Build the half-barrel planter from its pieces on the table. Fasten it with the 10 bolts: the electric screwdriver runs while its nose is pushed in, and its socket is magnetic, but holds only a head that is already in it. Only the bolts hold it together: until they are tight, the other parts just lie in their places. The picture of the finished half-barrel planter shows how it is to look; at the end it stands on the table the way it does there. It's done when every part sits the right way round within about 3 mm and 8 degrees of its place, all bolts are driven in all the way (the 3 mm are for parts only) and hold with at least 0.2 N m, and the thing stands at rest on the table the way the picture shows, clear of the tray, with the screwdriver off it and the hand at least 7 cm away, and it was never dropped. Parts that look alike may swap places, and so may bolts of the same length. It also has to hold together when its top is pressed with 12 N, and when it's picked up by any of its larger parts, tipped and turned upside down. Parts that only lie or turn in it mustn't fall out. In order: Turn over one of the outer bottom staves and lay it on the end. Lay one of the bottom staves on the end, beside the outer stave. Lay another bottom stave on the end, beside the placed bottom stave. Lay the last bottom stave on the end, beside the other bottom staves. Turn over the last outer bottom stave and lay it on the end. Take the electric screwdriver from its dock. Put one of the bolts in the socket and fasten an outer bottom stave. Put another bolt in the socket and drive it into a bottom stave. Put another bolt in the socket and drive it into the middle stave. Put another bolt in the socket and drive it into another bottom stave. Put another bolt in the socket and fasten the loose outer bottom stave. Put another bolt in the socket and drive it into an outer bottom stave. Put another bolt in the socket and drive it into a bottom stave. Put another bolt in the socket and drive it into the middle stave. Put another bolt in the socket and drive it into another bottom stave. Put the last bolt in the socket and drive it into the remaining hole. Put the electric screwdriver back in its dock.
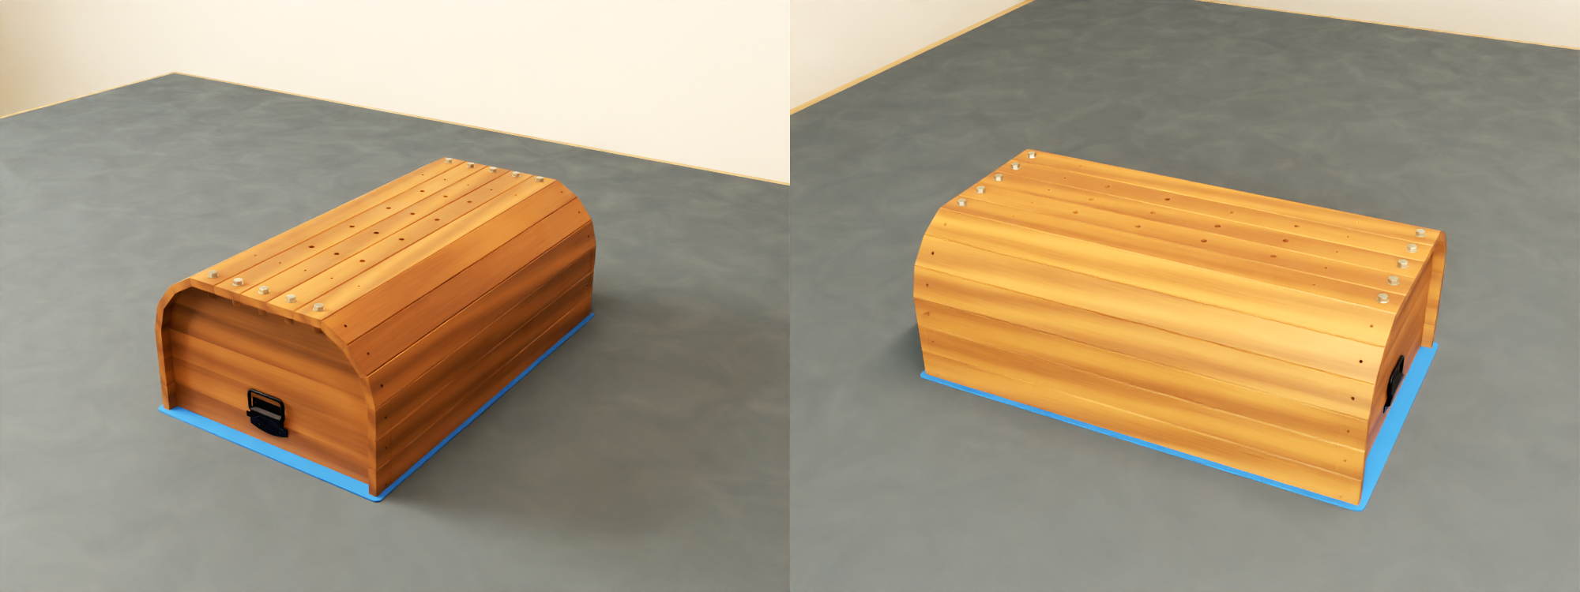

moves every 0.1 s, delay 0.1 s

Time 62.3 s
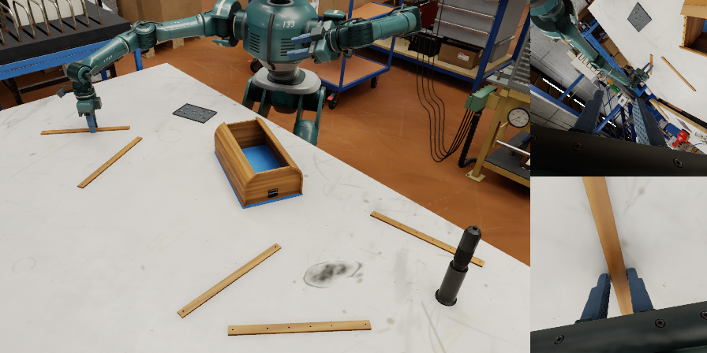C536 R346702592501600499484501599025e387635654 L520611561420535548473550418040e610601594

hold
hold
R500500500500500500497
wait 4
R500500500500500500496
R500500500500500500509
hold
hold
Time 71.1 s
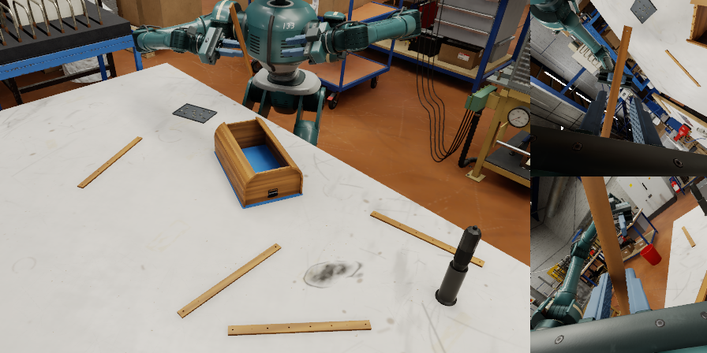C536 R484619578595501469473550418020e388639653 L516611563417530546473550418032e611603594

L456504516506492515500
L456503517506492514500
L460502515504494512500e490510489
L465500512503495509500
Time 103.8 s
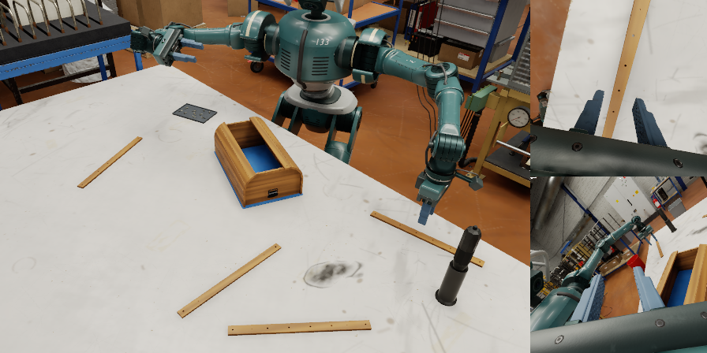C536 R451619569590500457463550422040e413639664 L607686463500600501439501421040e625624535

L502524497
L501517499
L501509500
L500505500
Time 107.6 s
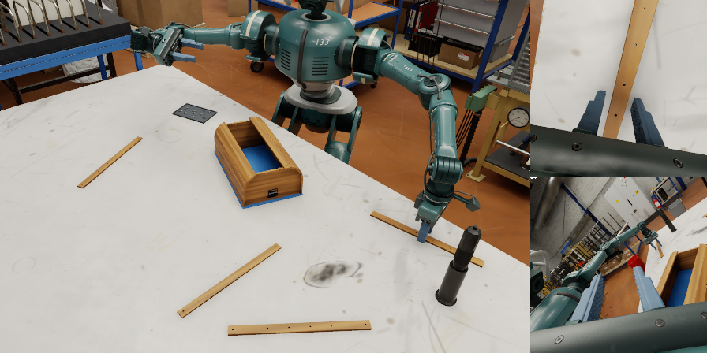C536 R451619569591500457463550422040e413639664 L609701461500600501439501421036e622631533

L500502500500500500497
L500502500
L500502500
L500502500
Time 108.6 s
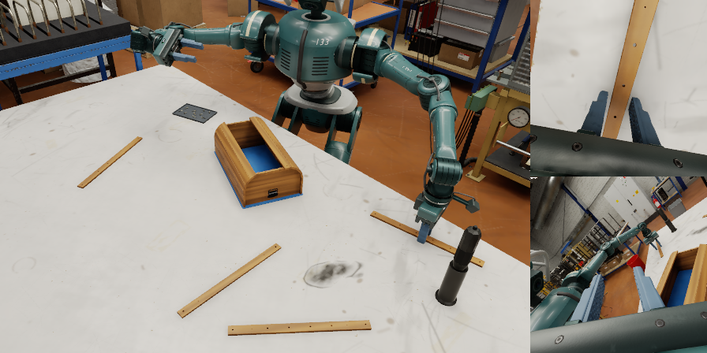C536 R451619570591500457463550422040e413639664 L609702461500600501439501421030e621631533

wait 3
L501500500
L501499500
L501498500
L500498499
hold
L499499500
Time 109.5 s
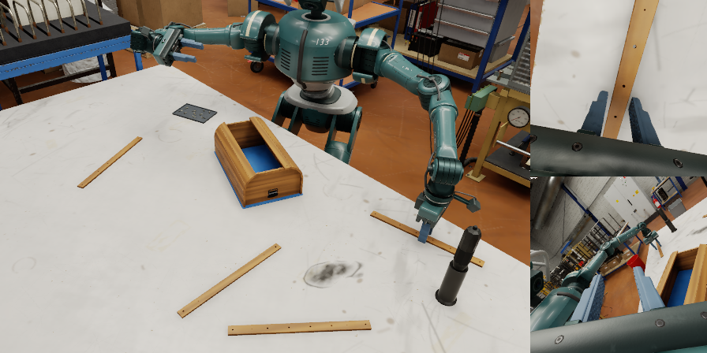C536 R451619570591500457463550422040e413639664 L610701460501600501439501421030e621631533

L499500501500500500497
L500500500500500500509
L501500500500500500497
hold
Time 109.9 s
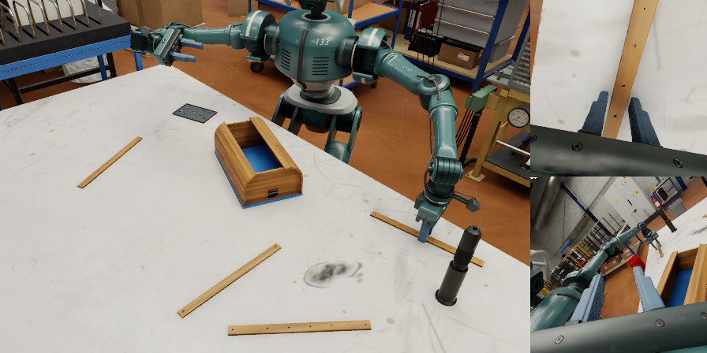C536 R451619570591500457463550422040e413639664 L609701461501600501439501421029e621631533

L500500500500500500497
hold
L500500500500500500497
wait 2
L500500500500500500496
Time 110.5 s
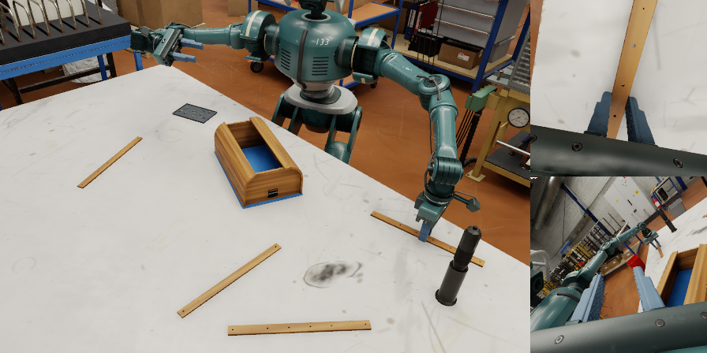C536 R451619570591500457463550422040e413639664 L609701461500600501439501421021e621631533

L500500500500500500509
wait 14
L500498500
L500495500
L500489501
L497483502
L492475505
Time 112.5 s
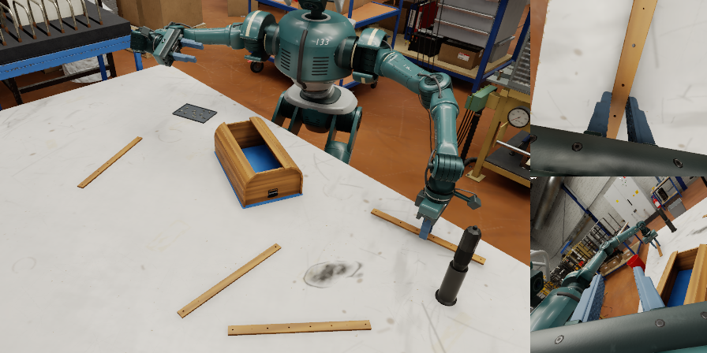C536 R451619569591500457463550422040e413639664 L609698461501600500439501421021e622630533

L486469509500501500500
L480466514500502500500
L474465518501503499500
L468466522501504499500
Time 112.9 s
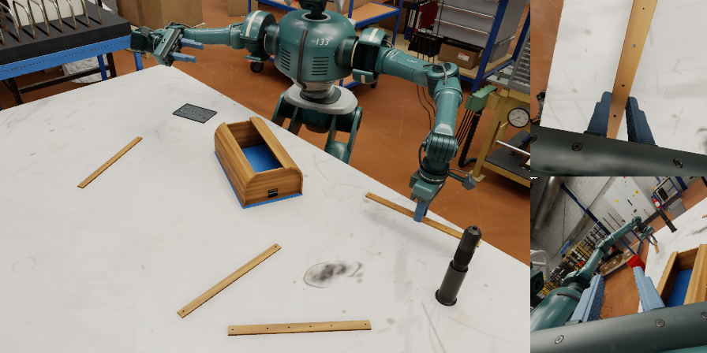C536 R451619570591500458463550422040e413639664 L604687464501600500438500421021e626623536

L463469524501506499500
L461474525501507498500
L459478526502507498500e493483501
L457481529502507498500
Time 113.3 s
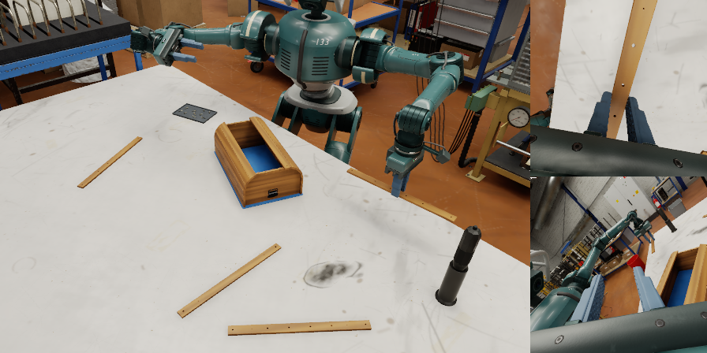C536 R451619570591500458463550422040e413639664 L587673475504600501431503427021e627616538

L456482531502508499500
L458485530502508499500
L459486528501507499500
L458488528501507498500
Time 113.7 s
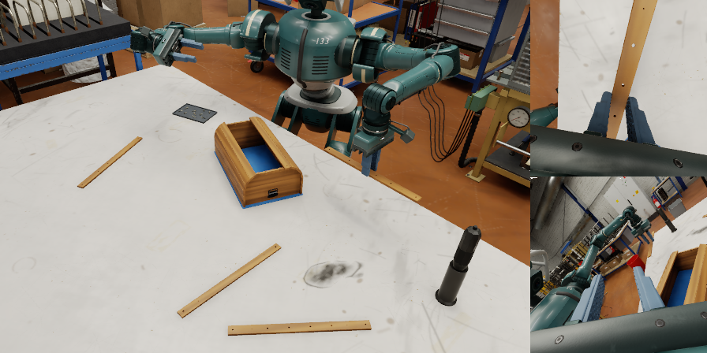C536 R451619570591500458463550422040e414639664 L569666488506600502424506435021e623610537

L455489529502508498500e474487497
L454491530502508498500
L456492531502508498500
L457492531502508499500
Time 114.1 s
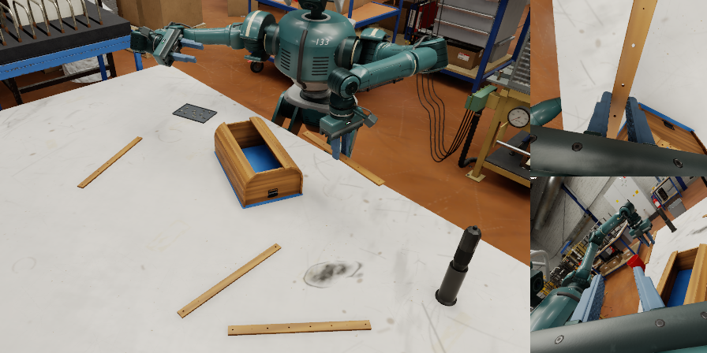C536 R451619570591500457463550422040e413639664 L553662498509600503418509443021e613605536

L458494531502507499500
L456496531502507499500
L455497531502507499500
L455499529502507499500e459494503
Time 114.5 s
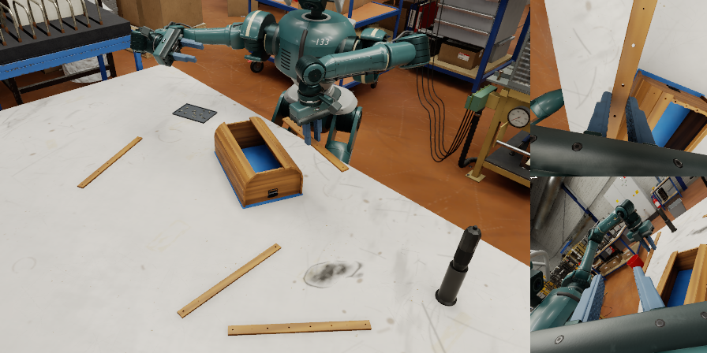C536 R451619570591500457463550422040e413639664 L533659513512599505412513454021e600602535

L455501529501507499500
L455504530501506499500
L456507530501504499500
L461511526501503500500
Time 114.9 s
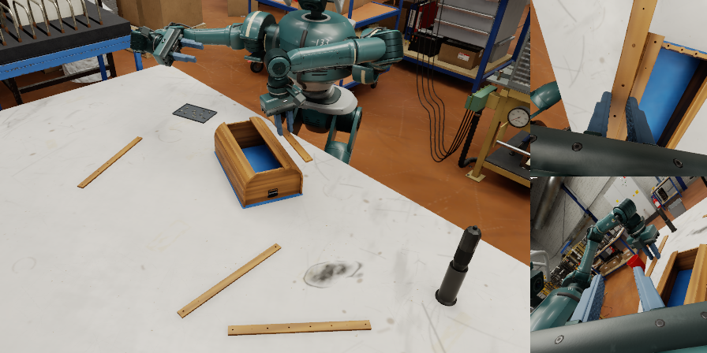C536 R451619570591500457463550422040e413640664 L514660526515599505409516462021e582600537

L468515521
L476519515
L483520510500500500500
L490517505
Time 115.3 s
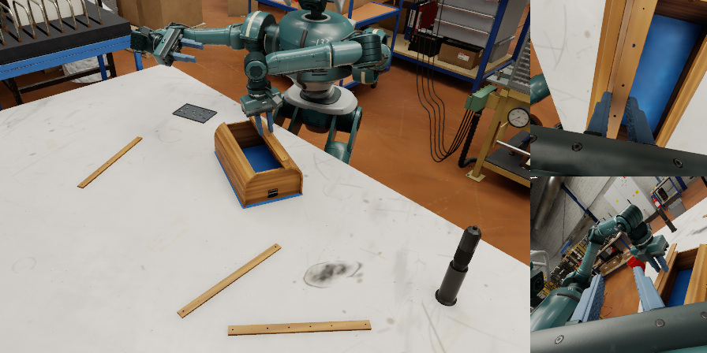C536 R451619570591500457463550422040e413640664 L502666533515599506408516465021e569604539

L496513501
L499509499
L500505500
L500502500
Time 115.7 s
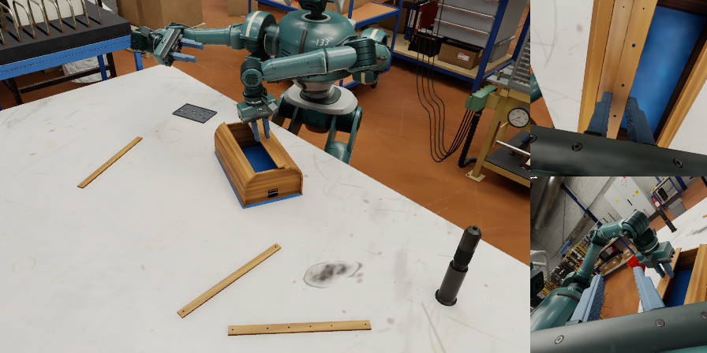C536 R451619569591500457463550422040e413640664 L499672534515599506408516464021e566606539

hold
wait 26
L499501500
L498502500
L498503499
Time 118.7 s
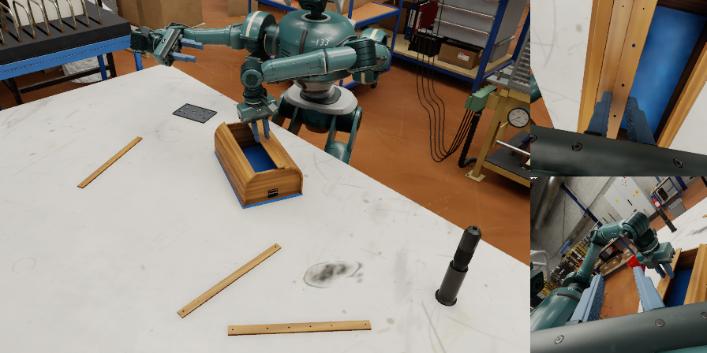C536 R451619570591500457463550422040e413640664 L499672535515599506408516464021e565607539

L498503499
L499503499
hold
hold
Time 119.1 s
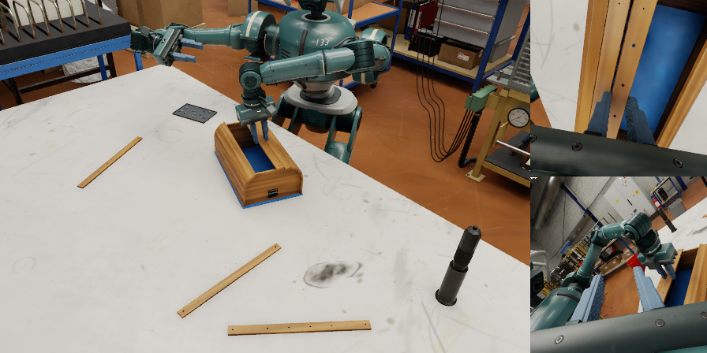C536 R451619570591500457463550422040e413640664 L499674534515599506408516465021e565608539

L500500500
L500500500500500500514
L500500500500500500506
hold
hold
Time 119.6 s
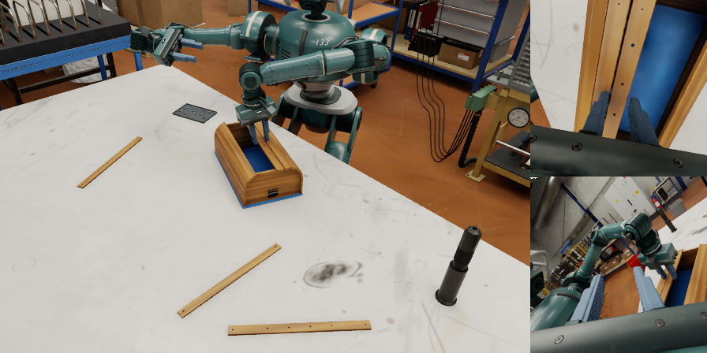C536 R451619570591500457463550422040e413640664 L499674534515599506408516465027e565608539

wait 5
L501500501
L503500501
L503500501
L503500500
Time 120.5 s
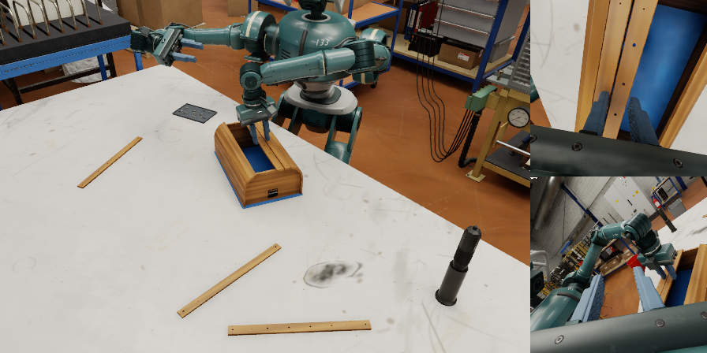C536 R451619570591500457463550422040e413640664 L499674534515599506408516464027e565608539

L502500501
L502500501
hold
hold
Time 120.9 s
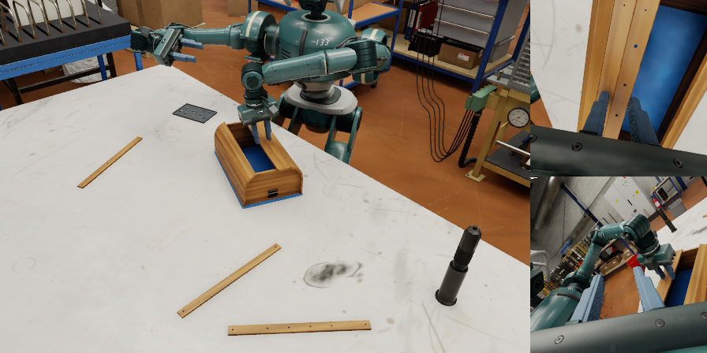C536 R451619570591500457463550422040e413640664 L500674535515599506408516465027e566607538

L499499500
L498497499
L498495499
L499494499
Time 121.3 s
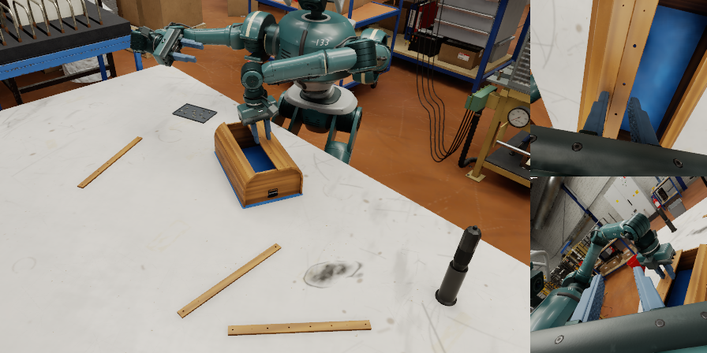C536 R451619570591500457463550422040e413640664 L500673535515599506408516465027e566607538

hold
L500498500
hold
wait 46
R499501500502500501500 L500497500
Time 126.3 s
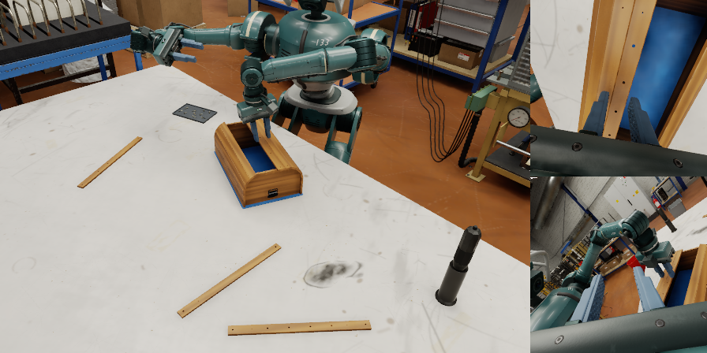C536 R451619570591500457463550422040e413640664 L500672534515599506408516465027e566606539

R498502499506501502500 L501493500
R497504498512501504500 L503486499
R496506498517502507500 L505479498
R493509498524504510500 L509470495
